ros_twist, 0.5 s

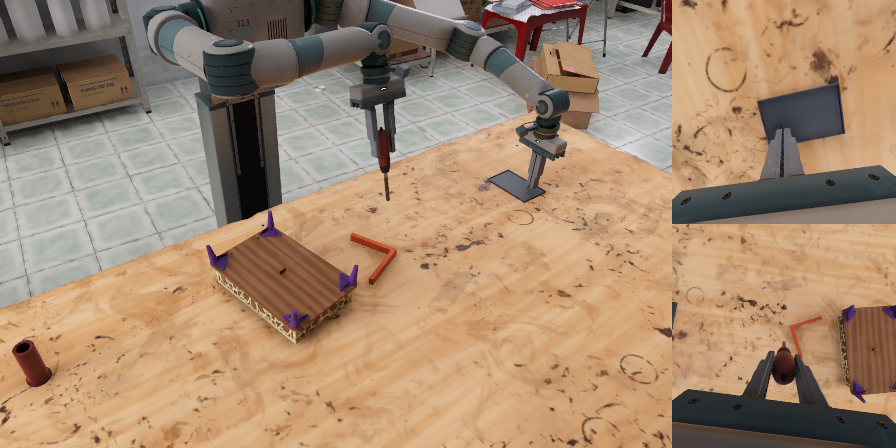R 568 86 1019, 24 0 -97, 0 -100 0, 35. L 664 592 786, 0 3 -100, -100 6 0, 2. Base. Camera 1458 -644 1684, -66 44 -62, 55 83 0

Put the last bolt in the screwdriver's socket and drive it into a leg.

right_twist: {linear: {x: -0.002, y: 0.019, z: -0.037}, angular: {x: 0.00, y: 0.00, z: 0.00}}
right_gripper: {position: 0.000}
left_twist: {linear: {x: -0.022, y: -0.172, z: 0.038}, angular: {x: -0.56, y: 0.00, z: 0.03}}
left_gripper: {position: 0.000}
cmd_vel: {linear: {x: 0.000, y: 0.000}, angular: {z: 0.000}}
